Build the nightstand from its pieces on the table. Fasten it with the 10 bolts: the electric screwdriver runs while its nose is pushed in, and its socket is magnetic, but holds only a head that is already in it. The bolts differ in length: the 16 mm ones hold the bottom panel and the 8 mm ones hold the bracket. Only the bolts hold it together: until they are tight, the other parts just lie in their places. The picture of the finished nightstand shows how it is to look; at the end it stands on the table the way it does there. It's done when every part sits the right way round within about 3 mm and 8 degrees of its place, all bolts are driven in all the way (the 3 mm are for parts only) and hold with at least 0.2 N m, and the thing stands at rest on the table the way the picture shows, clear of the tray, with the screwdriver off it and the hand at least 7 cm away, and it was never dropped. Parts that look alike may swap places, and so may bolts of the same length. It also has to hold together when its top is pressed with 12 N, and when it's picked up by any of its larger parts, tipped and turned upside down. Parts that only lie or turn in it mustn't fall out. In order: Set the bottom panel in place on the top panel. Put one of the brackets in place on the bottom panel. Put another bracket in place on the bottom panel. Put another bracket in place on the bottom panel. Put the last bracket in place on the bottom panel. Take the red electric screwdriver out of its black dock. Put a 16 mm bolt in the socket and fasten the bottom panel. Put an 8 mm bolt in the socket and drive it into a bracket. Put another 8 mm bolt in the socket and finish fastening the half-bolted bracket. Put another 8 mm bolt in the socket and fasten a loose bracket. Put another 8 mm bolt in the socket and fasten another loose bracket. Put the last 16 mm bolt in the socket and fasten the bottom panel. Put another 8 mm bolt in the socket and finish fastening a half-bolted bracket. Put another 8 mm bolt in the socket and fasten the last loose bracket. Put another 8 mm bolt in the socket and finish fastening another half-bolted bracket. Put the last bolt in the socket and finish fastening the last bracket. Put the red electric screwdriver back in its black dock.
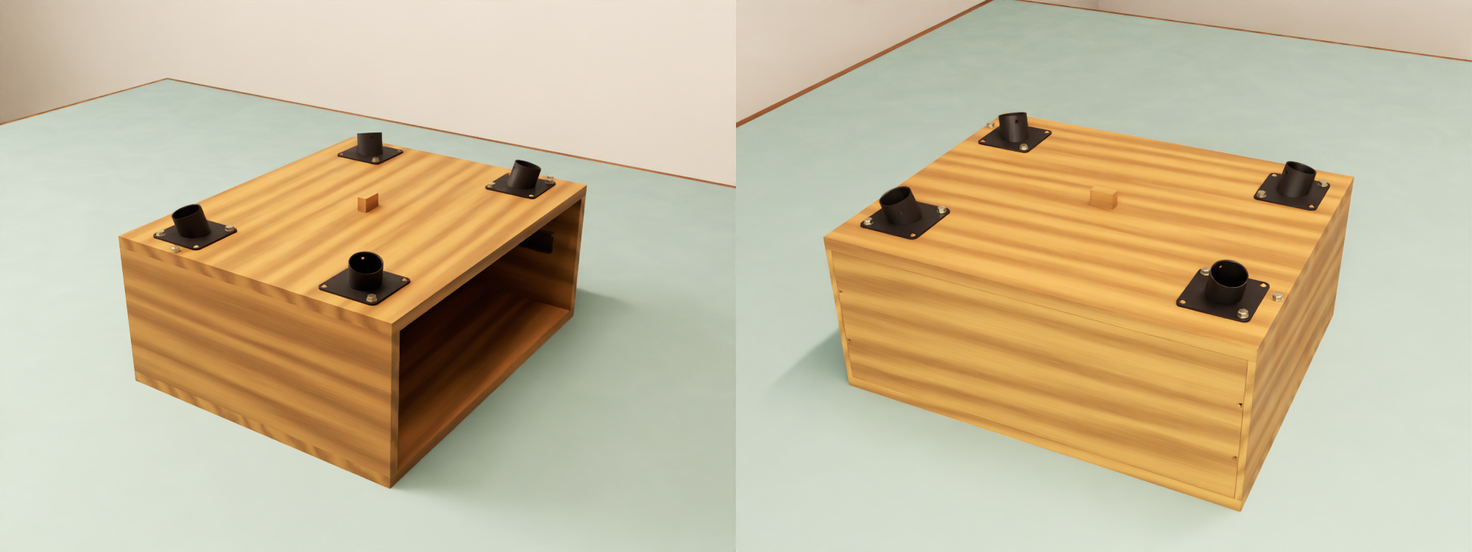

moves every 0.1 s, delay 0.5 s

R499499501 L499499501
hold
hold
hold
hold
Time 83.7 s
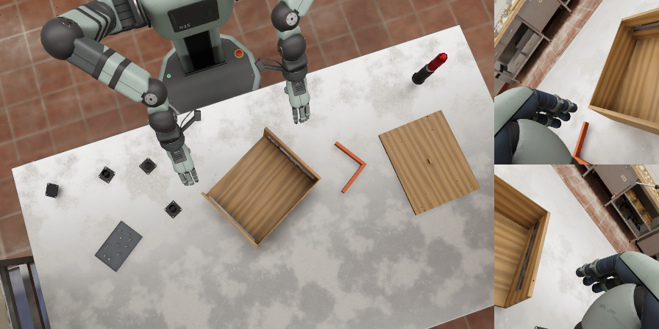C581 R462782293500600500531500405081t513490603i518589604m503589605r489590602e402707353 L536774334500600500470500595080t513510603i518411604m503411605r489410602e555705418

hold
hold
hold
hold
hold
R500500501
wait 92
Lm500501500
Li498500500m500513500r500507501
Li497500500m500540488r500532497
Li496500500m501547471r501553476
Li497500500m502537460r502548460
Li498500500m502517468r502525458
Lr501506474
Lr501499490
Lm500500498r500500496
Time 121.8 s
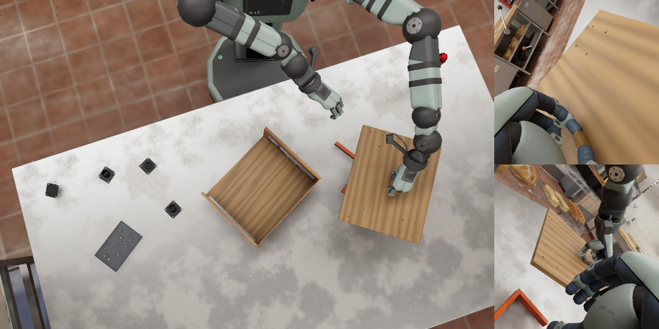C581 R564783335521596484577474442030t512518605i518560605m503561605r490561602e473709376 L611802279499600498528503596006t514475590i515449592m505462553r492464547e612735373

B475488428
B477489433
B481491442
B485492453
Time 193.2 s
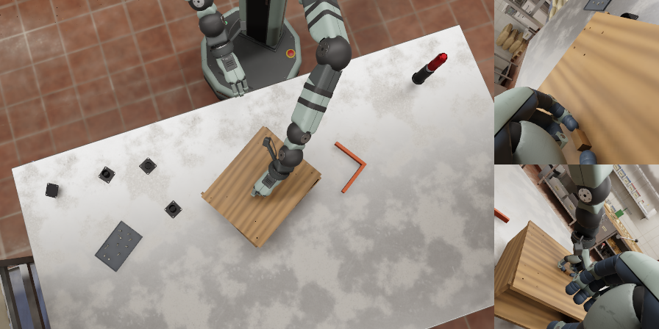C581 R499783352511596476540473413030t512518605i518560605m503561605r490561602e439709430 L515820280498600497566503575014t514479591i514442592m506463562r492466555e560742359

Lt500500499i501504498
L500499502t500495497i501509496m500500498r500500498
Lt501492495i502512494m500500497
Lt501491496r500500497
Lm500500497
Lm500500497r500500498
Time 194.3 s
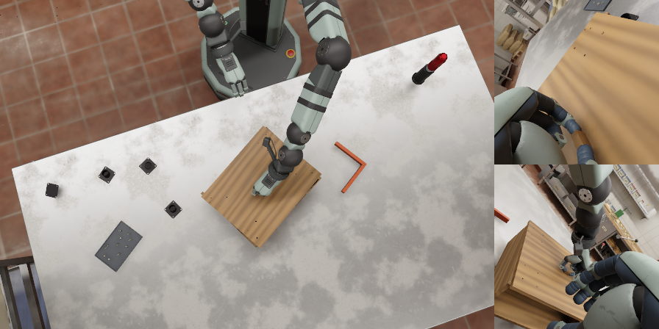C581 R499783352511596476540473413030t512518605i518560605m503561605r490561602e439709430 L515820280498600497566503575006t515474590i515448592m506463558r492466552e560742359

Lm500499498r500499498
L500498502
L500496502r500499499
L500494502r500499499
L500493502t501491496i502511495
L499491502t501490496
L499491502t501490495
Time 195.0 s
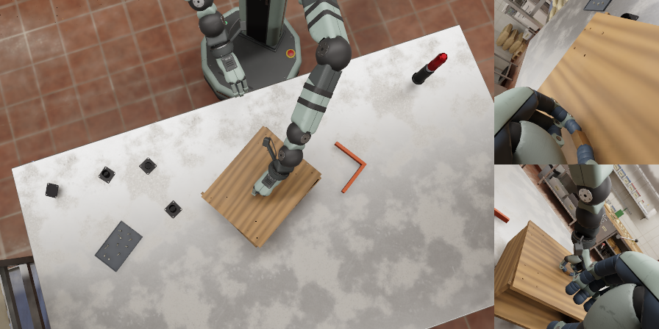C581 R499783352511596476540473413030t512518605i518560605m503561605r490561602e439709430 L515820280498600497566503575006t515474590i515448592m506463554r492466549e560742359

L499490502
L500491502i502510494
L500493501
L500495501t500489494
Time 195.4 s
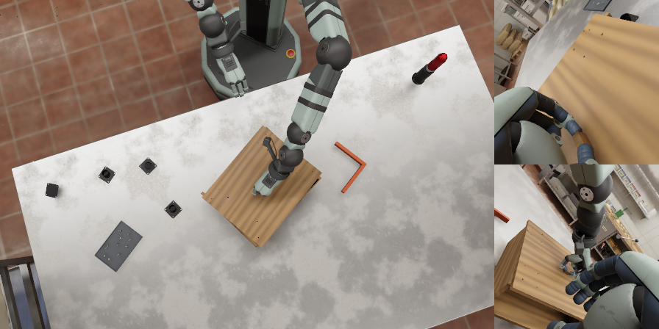C581 R499783352511596476540473413030t512518605i518560605m503561605r490561602e439709430 L515819280498600498566503575005t515474590i515450592m506462553r492464547e560742359

hold
hold
hold
hold
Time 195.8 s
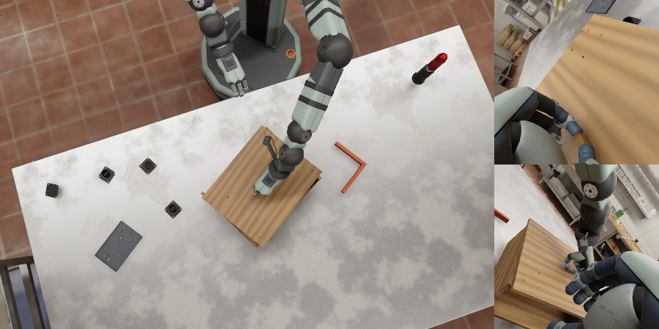C581 R499783352511596476540473413030t512518605i518560605m503561605r490561602e439709430 L515816280498600498566503575005t515474591i515451592m506462553r492464547e561740360

hold
hold
hold
hold
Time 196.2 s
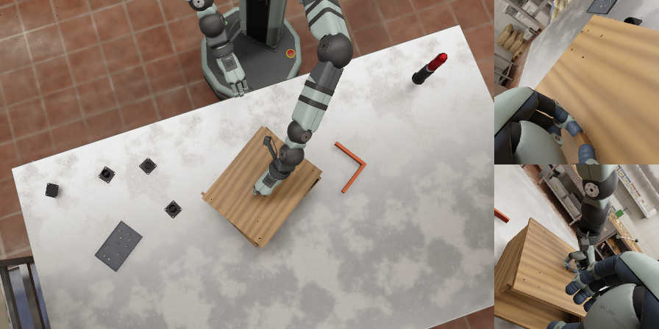C581 R499783352511596476540473413030t512518605i518560605m503561605r490561602e439709430 L515815280498600497566503575005t515474591i515451592m506462553r492464547e561740360

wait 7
Li502510495
hold
hold
hold
hold
Li502510494
hold
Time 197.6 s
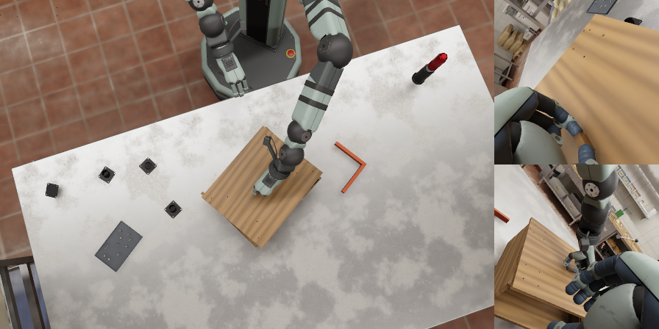C581 R499783352511596476540473413030t512518605i518560605m503561605r490561602e439709430 L515815280498600497566503575005t515474591i515451592m506462553r492464547e561740360

hold
hold
hold
hold
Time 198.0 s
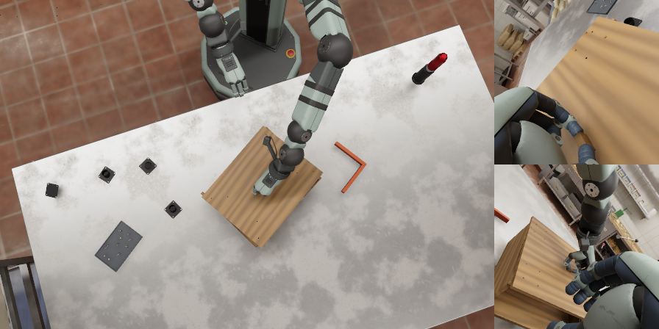C581 R499783352511596476540473413030t512518605i518560605m503561605r490561602e439709430 L515815280498600497566503575005t515474591i515451593m506462553r492464547e561740360

hold
hold
hold
hold
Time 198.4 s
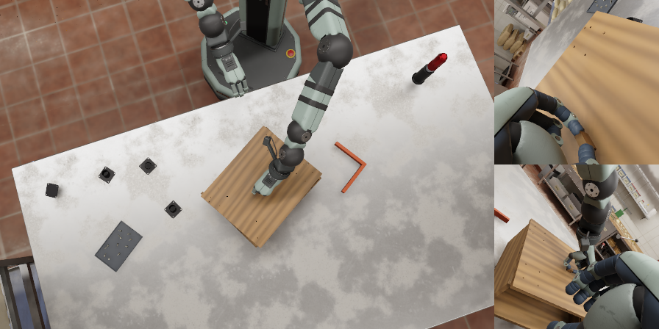C581 R499783352511596476540473413030t512518605i518560605m503561605r490561602e439709430 L515815280498600497566503575005t515474591i517451593m506462553r492464547e561740360

hold
hold
hold
Lt501489494
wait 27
Li501510493
hold
Lt501489494
Lt501489494
hold
hold
hold
hold
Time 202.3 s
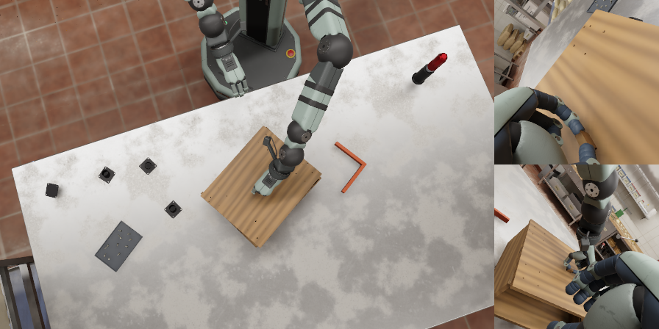C581 R499783352511596476540473413030t512518605i518560605m503561605r490561602e439709430 L515815280498600497566503575005t516474591i517451593m506462553r492464547e561740360

hold
hold
hold
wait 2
Lt501489494
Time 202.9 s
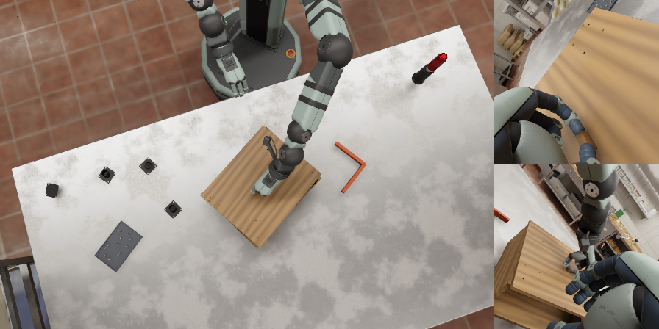C581 R499783352511596476540473413030t512518605i518560605m503561605r490561602e439709430 L515815280498600497566503575005t516474591i518451593m506462553r492464547e561740360

hold
hold
hold
hold
hold
hold
hold
hold
hold
hold
hold
hold
hold
hold
Lt502489494
hold
hold
hold
hold
hold
hold
hold
hold
hold
hold
hold
hold
hold
hold
hold
hold
hold
hold
hold
hold
hold
hold
hold
hold
hold
hold
hold
hold
hold
hold
hold
hold
hold
hold
Lt502489494
hold
hold
hold
hold
hold
hold
hold
hold
hold
hold
hold
hold
hold
Lt503488494
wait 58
L500498502500500499500
hold
L499498502501500499500
L499498501501500499500
L499498501501500499500
L500497501501500498500t502488493
L500497501502500498500
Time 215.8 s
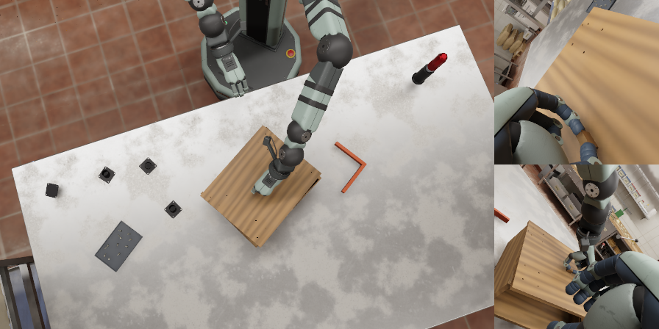C581 R499783352511596476540473413030t512518605i518560605m503561605r490561602e439709430 L515816280499600498566503575005t517474591i518451592m506462553r492464547e560740360

L499498500502500498500
hold
L499498501501500499500
L500498501501500499500
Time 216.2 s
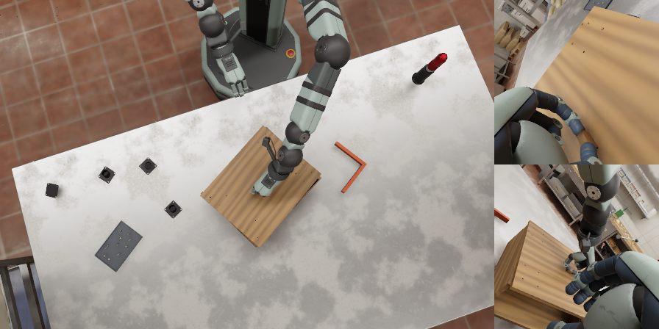C581 R499783352511596476540473413030t512518605i518560605m503561605r490561602e439709430 L515816280500600499566500575005t517474591i518451592m506462553r492464547e559740360

L500498501501501499500i499510494
hold
L499497502500502500500
Li502509495
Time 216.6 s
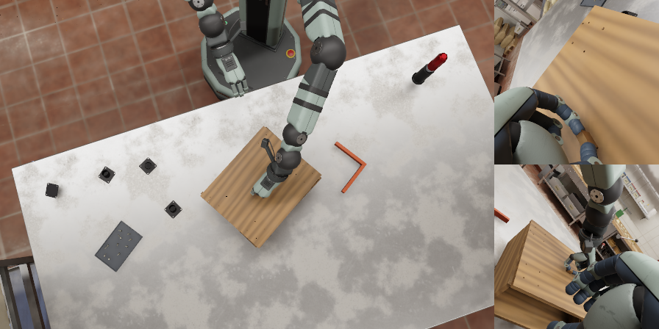C581 R499783352511596476540473413030t512518605i518560605m503561605r490561602e439709430 L515816279503600501566497575005t517474591i518451592m506462553r492464547e556741359

L500498502500502500500
hold
L500498502500502500500t499488494
hold
